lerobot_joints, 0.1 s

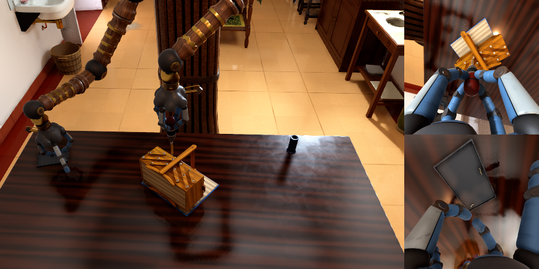R joints 73 30 -51 80 29 -106 -140, 541 -603 817, -8 14 -99, -48 86 16, 10, tips 0 -14 162, 146 0 157, 0 15 163, -146 0 158. L joints 6 117 -130 89 -52 55 120, 684 -52 1125, -4 -3 -100, 49 87 -5, 28, tips 0 23 178, 22 0 177, 0 -24 178, -24 0 178. Torso joints 467. Base. Camera 1720 48 1982, -75 2 -66, 1 100 2
{"right_j1.pos": 72.8, "right_j2.pos": 30.1, "right_j3.pos": -50.6, "right_j4.pos": 79.9, "right_j5.pos": 28.9, "right_j6.pos": -106.3, "right_j7.pos": -140.4, "right_grip.pos": 5, "right_thumb_x.pos": 0.0, "right_thumb_y.pos": -14.4, "right_thumb_z.pos": 162.3, "right_index_x.pos": 146.0, "right_index_y.pos": 0.1, "right_index_z.pos": 157.5, "right_middle_x.pos": 0.3, "right_middle_y.pos": 15.0, "right_middle_z.pos": 163.1, "right_ring_x.pos": -145.8, "right_ring_y.pos": -0.1, "right_ring_z.pos": 157.8, "left_j1.pos": 6.3, "left_j2.pos": 117.2, "left_j3.pos": -130.2, "left_j4.pos": 89.0, "left_j5.pos": -52.1, "left_j6.pos": 54.8, "left_j7.pos": 120.4, "left_grip.pos": 14, "left_thumb_x.pos": 0.0, "left_thumb_y.pos": 23.2, "left_thumb_z.pos": 177.6, "left_index_x.pos": 22.0, "left_index_y.pos": -0.3, "left_index_z.pos": 177.3, "left_middle_x.pos": 0.4, "left_middle_y.pos": -24.1, "left_middle_z.pos": 178.0, "left_ring_x.pos": -23.9, "left_ring_y.pos": -0.1, "left_ring_z.pos": 177.8, "t1.pos": 466.9, "forward.pos": 0.0, "left.pos": 0.0, "turn_left.pos": 0.0}

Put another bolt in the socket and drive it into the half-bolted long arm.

{"right_j1.pos": 72.9, "right_j2.pos": 29.8, "right_j3.pos": -50.7, "right_j4.pos": 79.8, "right_j5.pos": 28.6, "right_j6.pos": -105.9, "right_j7.pos": -140.3, "right_grip.pos": 5, "right_thumb_x.pos": 0.0, "right_thumb_y.pos": -13.8, "right_thumb_z.pos": 162.3, "right_index_x.pos": 146.9, "right_index_y.pos": 0.0, "right_index_z.pos": 157.3, "right_middle_x.pos": 0.3, "right_middle_y.pos": 15.0, "right_middle_z.pos": 163.1, "right_ring_x.pos": -145.4, "right_ring_y.pos": -0.1, "right_ring_z.pos": 157.9, "left_j1.pos": 6.4, "left_j2.pos": 117.3, "left_j3.pos": -130.1, "left_j4.pos": 89.1, "left_j5.pos": -52.0, "left_j6.pos": 54.8, "left_j7.pos": 120.5, "left_grip.pos": 6, "left_thumb_x.pos": 1.0, "left_thumb_y.pos": -4.8, "left_thumb_z.pos": 159.5, "left_index_x.pos": -13.9, "left_index_y.pos": 0.6, "left_index_z.pos": 151.4, "left_middle_x.pos": 0.3, "left_middle_y.pos": 17.9, "left_middle_z.pos": 148.0, "left_ring_x.pos": 15.1, "left_ring_y.pos": -0.2, "left_ring_z.pos": 149.8, "t1.pos": 467.1, "forward.pos": 0.1, "left.pos": 0.1, "turn_left.pos": 0.0}
